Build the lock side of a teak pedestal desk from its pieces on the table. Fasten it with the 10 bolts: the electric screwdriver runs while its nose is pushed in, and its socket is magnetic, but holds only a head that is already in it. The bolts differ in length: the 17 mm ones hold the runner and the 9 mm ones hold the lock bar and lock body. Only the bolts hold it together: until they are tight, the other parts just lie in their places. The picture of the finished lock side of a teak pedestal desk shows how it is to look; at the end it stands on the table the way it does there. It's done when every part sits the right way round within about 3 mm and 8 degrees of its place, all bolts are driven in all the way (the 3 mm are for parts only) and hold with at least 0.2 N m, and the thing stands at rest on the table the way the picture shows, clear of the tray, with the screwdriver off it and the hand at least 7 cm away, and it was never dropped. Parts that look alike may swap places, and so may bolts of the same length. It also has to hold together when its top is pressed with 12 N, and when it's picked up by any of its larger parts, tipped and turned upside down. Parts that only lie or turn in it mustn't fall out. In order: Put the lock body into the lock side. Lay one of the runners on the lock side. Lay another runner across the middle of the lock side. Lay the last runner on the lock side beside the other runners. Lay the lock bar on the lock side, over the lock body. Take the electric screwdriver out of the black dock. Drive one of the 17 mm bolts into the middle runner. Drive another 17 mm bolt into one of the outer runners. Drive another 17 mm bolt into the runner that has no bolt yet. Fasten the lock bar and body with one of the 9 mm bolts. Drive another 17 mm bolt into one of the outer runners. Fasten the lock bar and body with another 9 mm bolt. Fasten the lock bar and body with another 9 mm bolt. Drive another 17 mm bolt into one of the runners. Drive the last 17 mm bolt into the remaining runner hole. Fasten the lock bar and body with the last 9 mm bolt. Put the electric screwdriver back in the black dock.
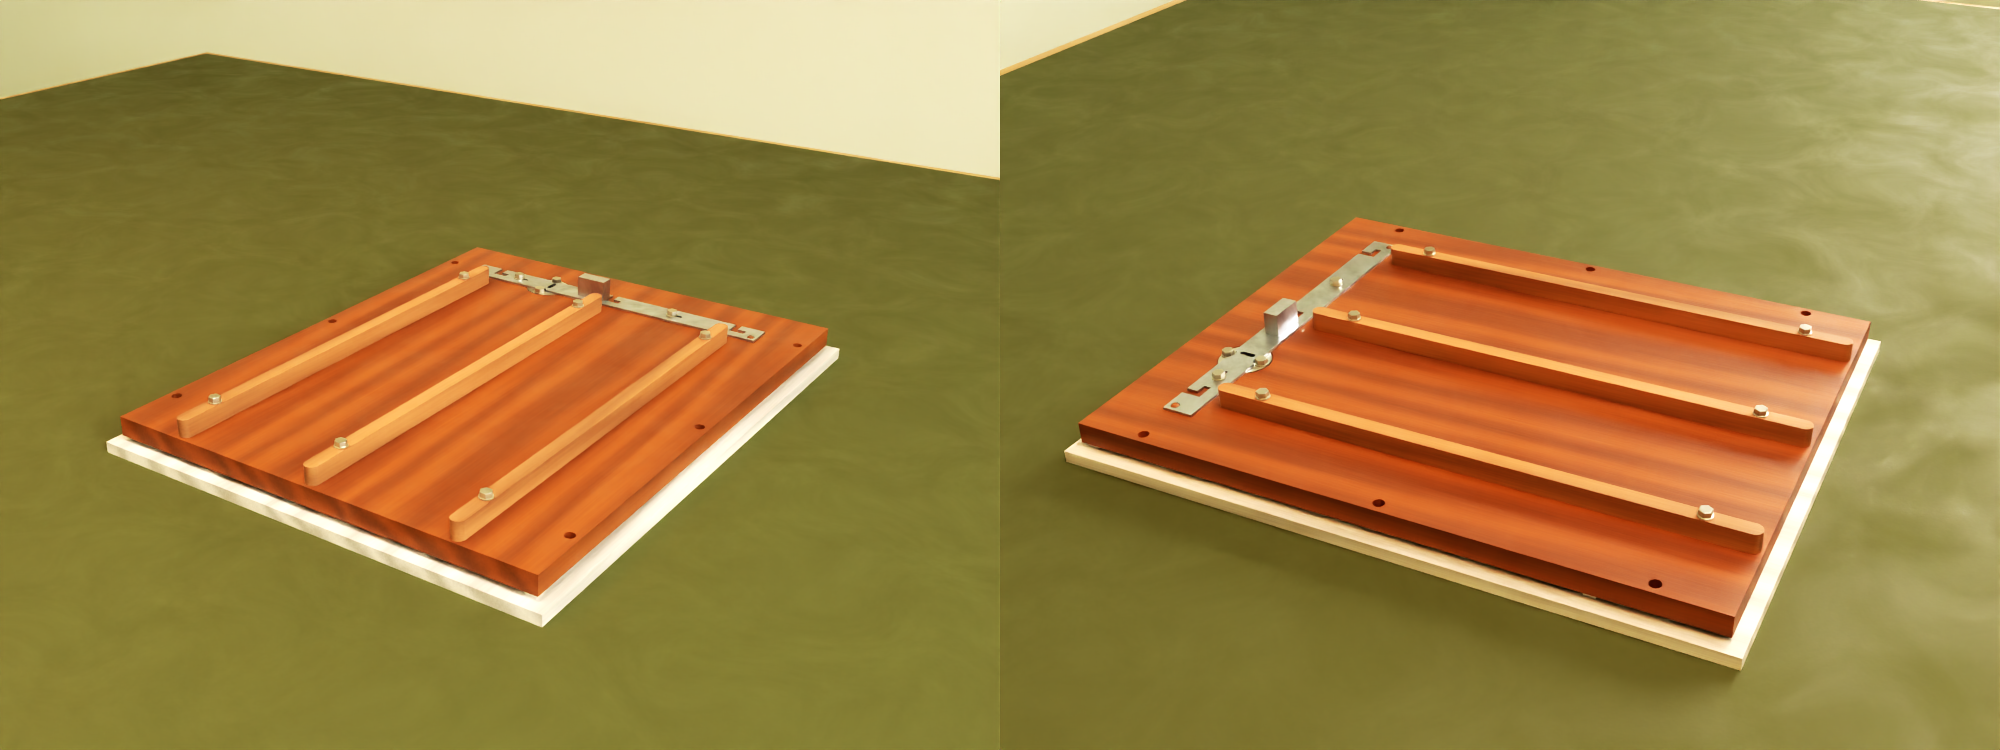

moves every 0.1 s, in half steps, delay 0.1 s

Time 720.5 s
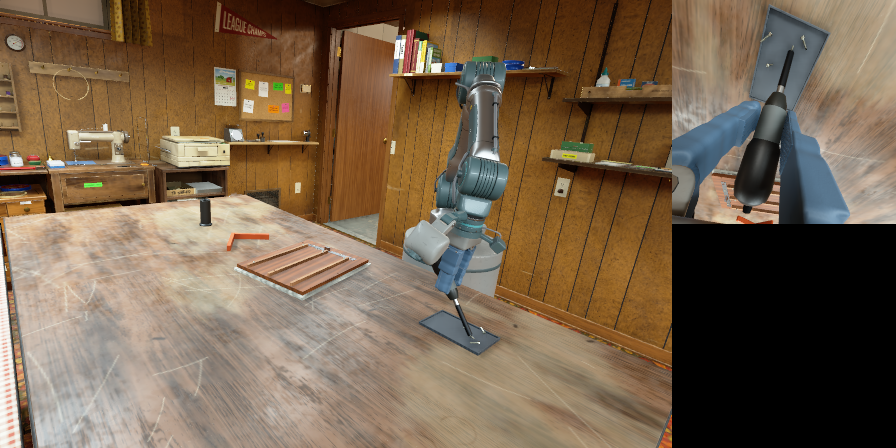C517 R565592440489599513430501429030e592478510

hold
hold
hold
hold
hold
hold
R501496503
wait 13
R498496506499500497500
R494496508497500493500
R491498511495502489500
R488502511492502487500
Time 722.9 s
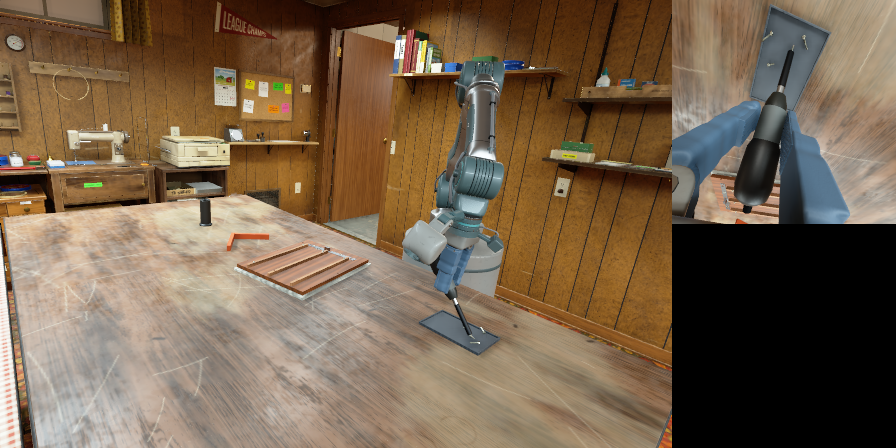C517 R564592441493599511429503429030e591477511

R491506511488502485500
R491508511488502485500
R492508512488504485500
R493508510488504485500
R495508511487502487500
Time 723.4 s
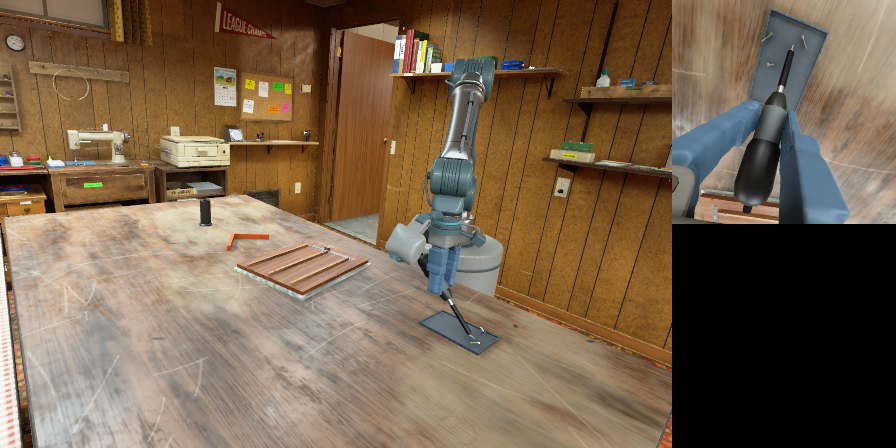C517 R562595443506600501428505431030e586476515

R495508511486502488500
R496508514486504488500
R496510514486504488500
R496510514485504490500
R497508515484504492500
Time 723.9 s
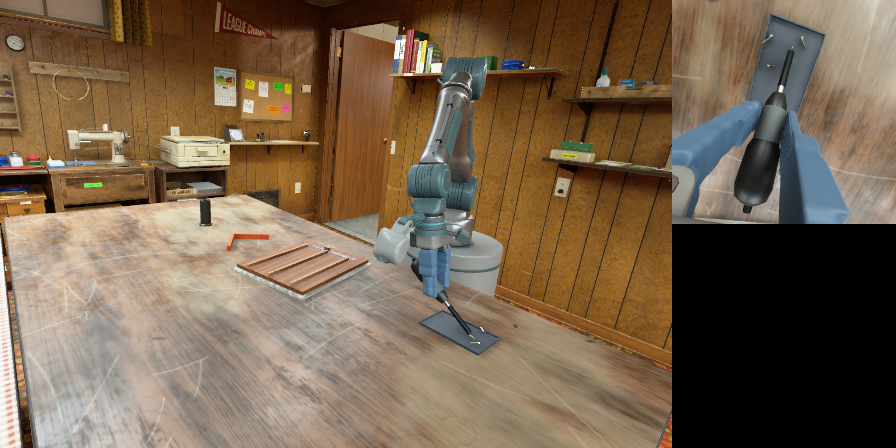C517 R561599446516598487426503432030e583474519

R499504516486504493500
R498502513487504494500
R499500509492502497500
hold
R501496503
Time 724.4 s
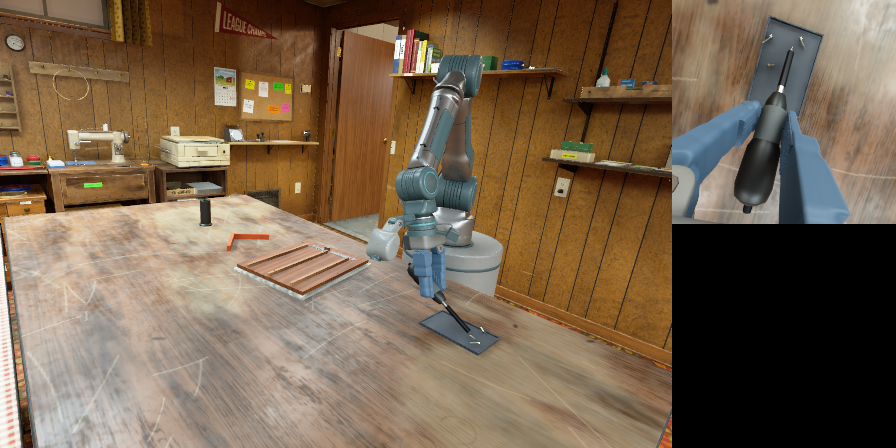C517 R560600448519596479425500434030e582473522

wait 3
R502496501
R502498501
R502500501
R502502501
hold
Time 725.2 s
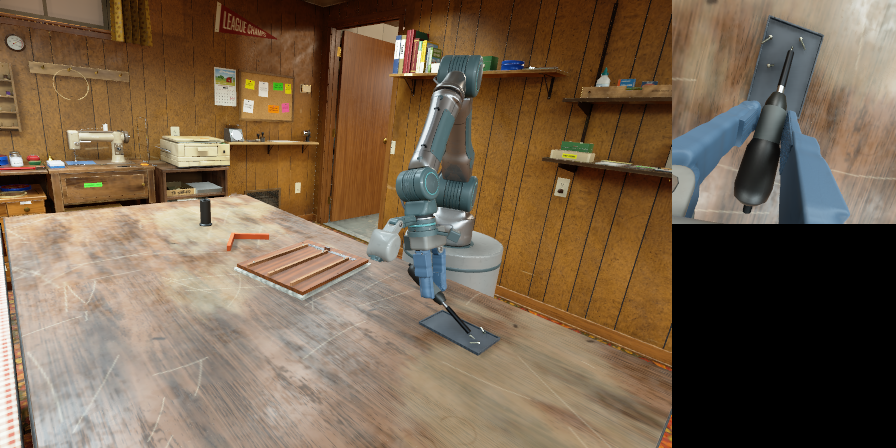C517 R561601448519596479425500434030e582473521

R501500503
hold
R501500503
hold
R499498502
